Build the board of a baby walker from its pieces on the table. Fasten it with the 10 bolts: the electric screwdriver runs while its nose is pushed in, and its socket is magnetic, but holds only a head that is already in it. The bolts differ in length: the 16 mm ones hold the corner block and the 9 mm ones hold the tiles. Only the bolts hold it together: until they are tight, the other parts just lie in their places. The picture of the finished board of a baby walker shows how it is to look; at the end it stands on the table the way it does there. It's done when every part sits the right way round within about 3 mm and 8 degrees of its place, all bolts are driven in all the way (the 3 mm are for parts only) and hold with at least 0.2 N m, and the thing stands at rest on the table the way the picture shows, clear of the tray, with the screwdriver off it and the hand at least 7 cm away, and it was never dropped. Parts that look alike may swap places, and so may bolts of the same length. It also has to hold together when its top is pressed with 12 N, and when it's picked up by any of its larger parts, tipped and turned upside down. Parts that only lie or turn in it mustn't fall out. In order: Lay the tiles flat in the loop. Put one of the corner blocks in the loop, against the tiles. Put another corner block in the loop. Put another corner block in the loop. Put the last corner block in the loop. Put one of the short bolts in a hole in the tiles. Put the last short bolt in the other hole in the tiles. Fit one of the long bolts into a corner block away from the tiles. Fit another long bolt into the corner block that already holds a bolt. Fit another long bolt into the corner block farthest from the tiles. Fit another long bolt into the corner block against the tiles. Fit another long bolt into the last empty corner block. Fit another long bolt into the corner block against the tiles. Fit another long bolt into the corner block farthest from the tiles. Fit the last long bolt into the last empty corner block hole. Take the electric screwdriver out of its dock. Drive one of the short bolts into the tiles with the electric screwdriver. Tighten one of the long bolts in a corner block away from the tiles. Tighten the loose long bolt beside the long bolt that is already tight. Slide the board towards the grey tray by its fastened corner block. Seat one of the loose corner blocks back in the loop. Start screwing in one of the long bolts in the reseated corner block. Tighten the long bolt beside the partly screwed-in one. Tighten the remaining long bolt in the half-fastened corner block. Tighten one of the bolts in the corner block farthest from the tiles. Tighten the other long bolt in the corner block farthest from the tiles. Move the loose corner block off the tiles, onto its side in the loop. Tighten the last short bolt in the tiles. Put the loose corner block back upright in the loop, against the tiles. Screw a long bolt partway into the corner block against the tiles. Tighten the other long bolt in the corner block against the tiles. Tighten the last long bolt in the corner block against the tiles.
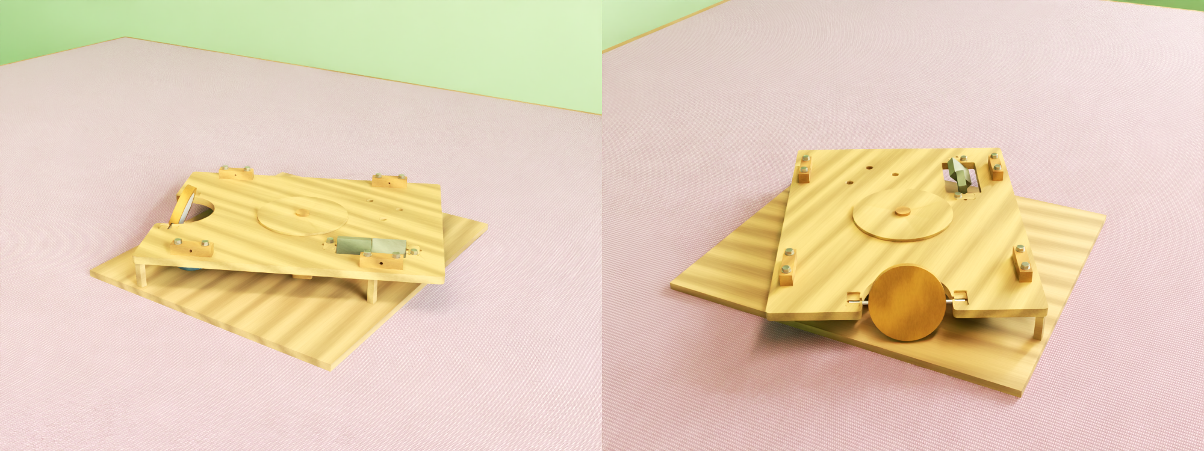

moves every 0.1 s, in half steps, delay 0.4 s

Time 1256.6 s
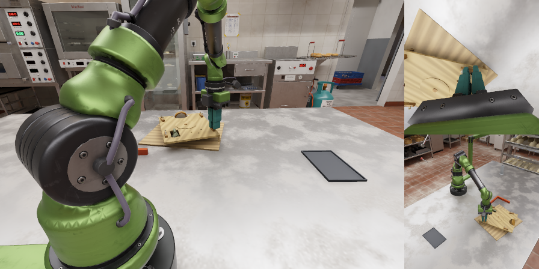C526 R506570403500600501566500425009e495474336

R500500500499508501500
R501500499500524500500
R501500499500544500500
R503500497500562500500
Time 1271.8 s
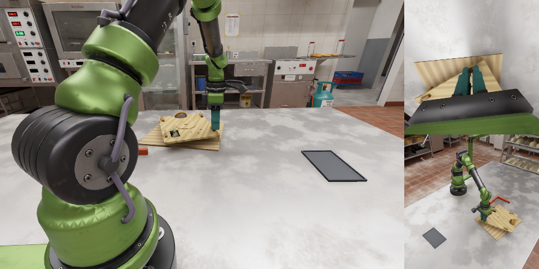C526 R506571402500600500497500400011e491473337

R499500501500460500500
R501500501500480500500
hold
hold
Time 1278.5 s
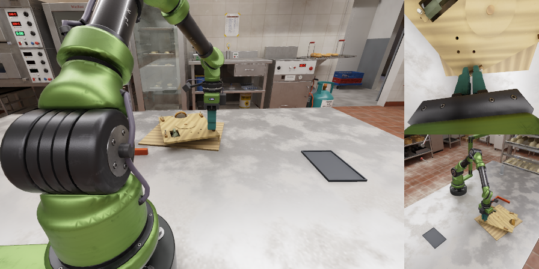C526 R503571402500600500505500600011e468474345

R503500497500424500500
R503500497500424500500
R503500497500422500500
R503500497500422500500
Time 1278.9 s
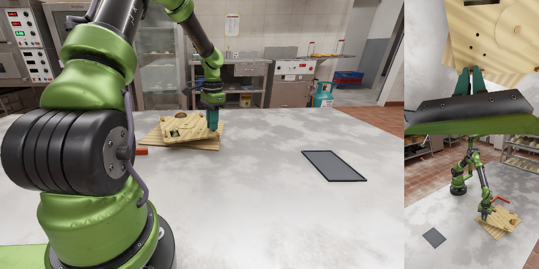C526 R503571401501600500453500588011e471473343

R503500497497422500500
R504500498497422500500
R506500500500422500500
R506500500500424500500
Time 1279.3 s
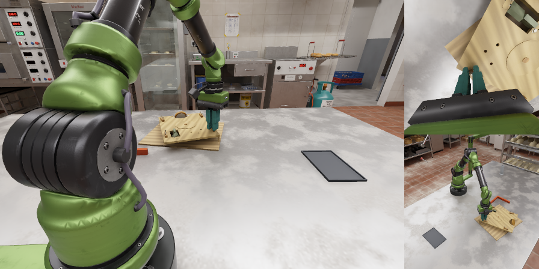C526 R504571401501600500413500549011e476472341

R504500501500424500500
R504500501500422500500
R504498501500422500500
R503498503500422500500
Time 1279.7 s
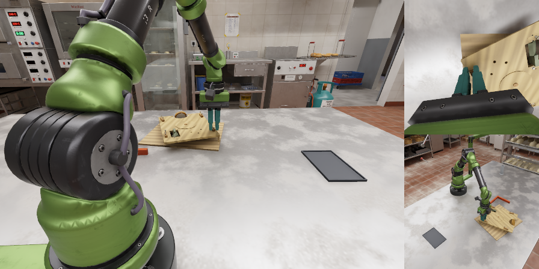C526 R505571401501600500400501494011e480471340

R502500504500422500500
R502502504500424500500
R502502504500424500500
R502500504500422500500
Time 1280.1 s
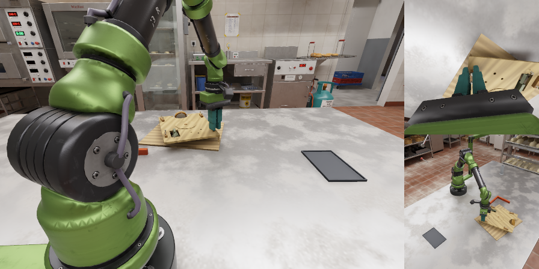C526 R506570401501600500420500441011e484472338

R502498504500422500500
R502498504500422500500
R499498504500422500500
R499500504500424500500
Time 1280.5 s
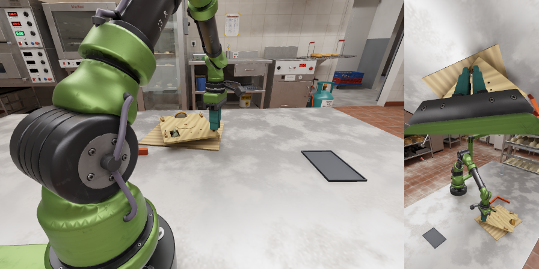C526 R506571402500600500464500407011e488472338

R499502504500424500500
R499502501500430500500
R499500501500444500500
R499500501500464500500
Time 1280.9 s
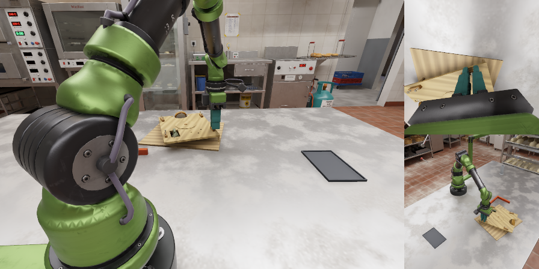C526 R506570403500600500514500401011e492473337

R499500501500484500500
R500500500500496500500
hold
hold
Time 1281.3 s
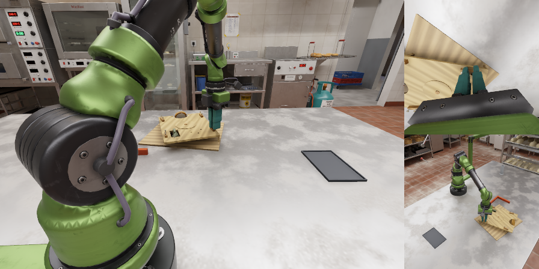C526 R506570403500600500563500422011e495475336

hold
hold
hold
hold
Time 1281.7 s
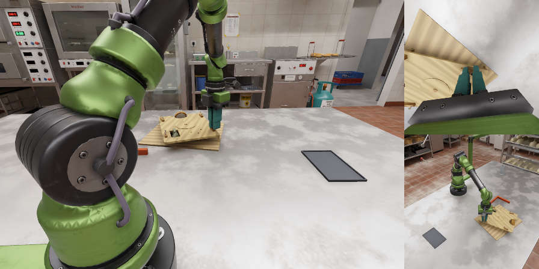C526 R506570403500600500566500425011e495475336

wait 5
R500500500500500500497
hold
R500500500500500500508
hold
R500500500500500500497
hold
hold
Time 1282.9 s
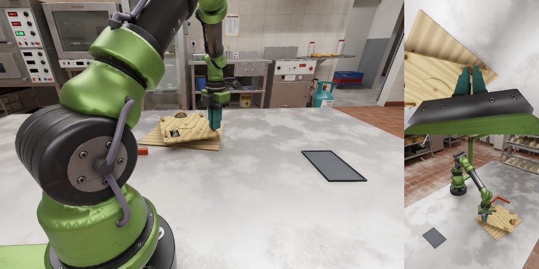C526 R506570403500600500565500424011e495475336

hold
R500500500500504500500
R500500500500516500500
R501502499500534500500
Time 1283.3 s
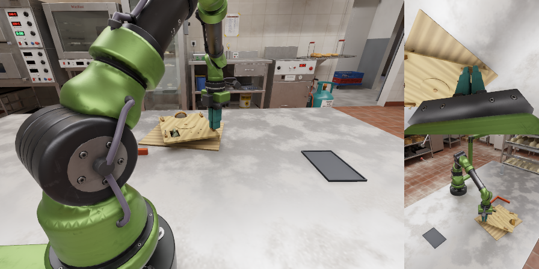C526 R506570403500600500565500424007e495475336

R501502499500556500500
R503502497500570500500
R501502496500576500500
R501502496500578500500
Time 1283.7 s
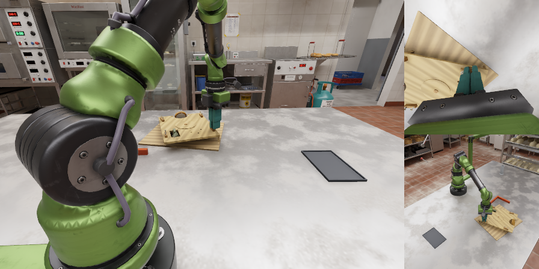C526 R506570403500600500562500421006e495475336

R500502494500578500500
R500500494500578500500
R500500494500578500500
R498500496500578500500
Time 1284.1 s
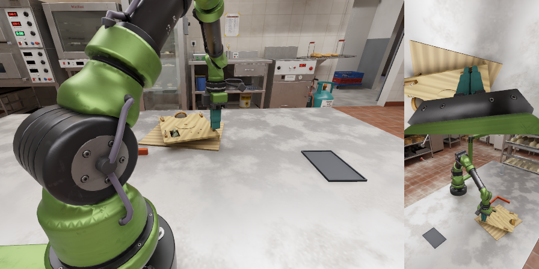C526 R506570403500600500519500402006e492474337

R498500496499578499500
R497502497499578499500
R497500497500578500500
R497500497500576500500
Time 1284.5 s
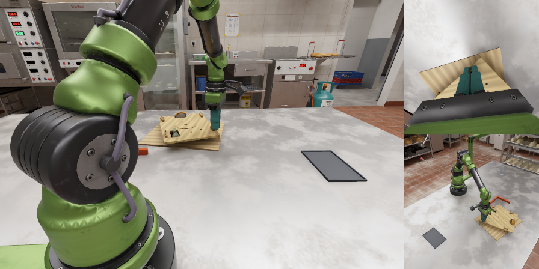C526 R506570402500600501469501405006e488472337

R497500497500576500500
R497502497500578500500
R496502499500578500500
R497502500500578500500
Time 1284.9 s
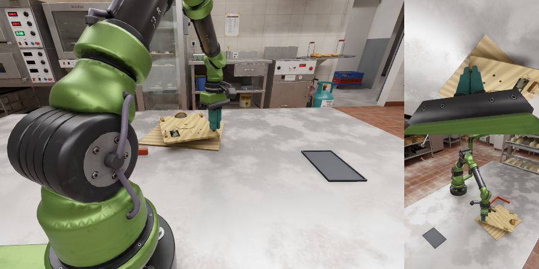C526 R505570401501600500418501443006e484472338

R497504500500578500500
R497504500500578500500
R496502502500576500500
R499502501500576500500
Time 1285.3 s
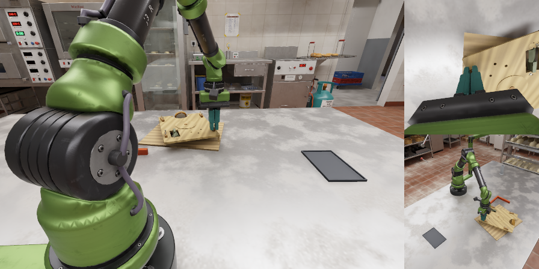C526 R505570401501600500400501496006e480471340

R499502501500578500500
R499502501500578500500
R499502501500578500500
R500502503500578500500
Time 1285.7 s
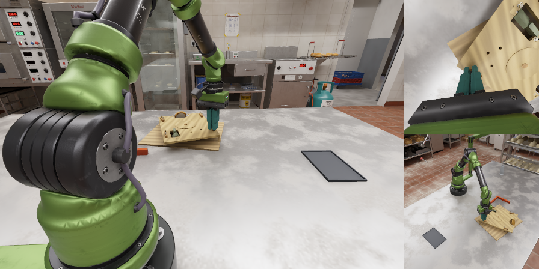C526 R504570401501600500414501551006e476472341

R500502503500578500500
R500500503500574500500
R500500503500560500500
R500500503500542500505
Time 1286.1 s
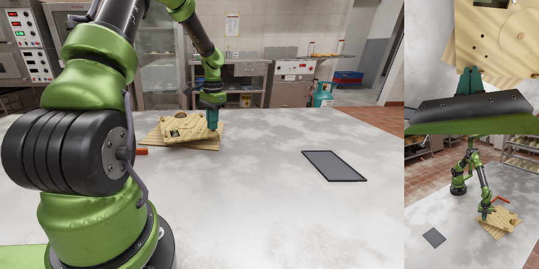C526 R503570402500600500455500589006e472472343

R501500501499522499500
hold
hold
hold
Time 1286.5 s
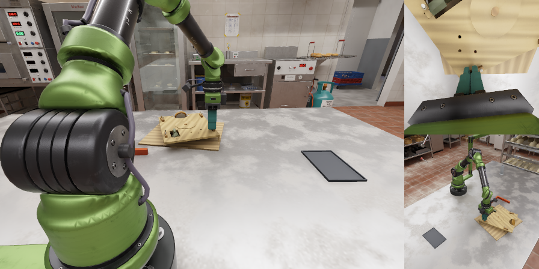C526 R503570402500600500502500600006e468474345

hold
R499500501501496501500
R500500500501482501500
R500500497500466500500
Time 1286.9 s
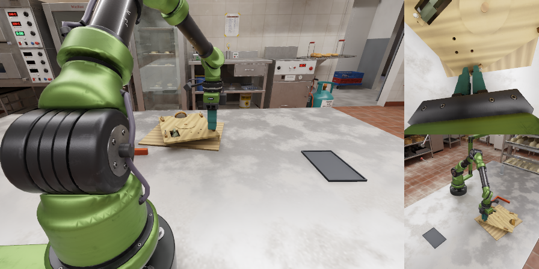C526 R503570402500600499516501599011e467474346

R500500497499444499500
R500500497500430500500
R501500496500424500500
R501500496500422500500
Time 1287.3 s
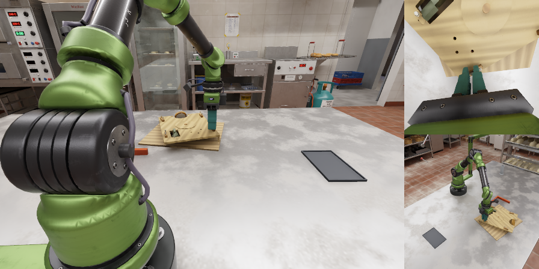C526 R503571402500600500510500599011e468474345

R503500497500422500500
R503500497500422500500
R503502497500422500500
R504502498500424500500
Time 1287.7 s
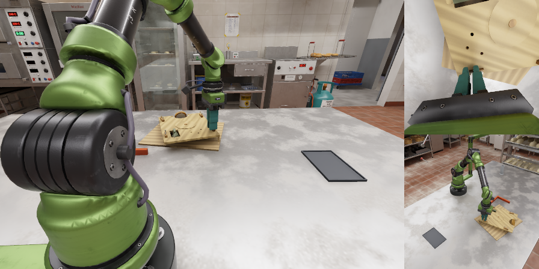C526 R503571402500600500471500596011e471473344

R504500498500424500500
R504498498500422500500
R504500498500422500500
R503502500499422499500
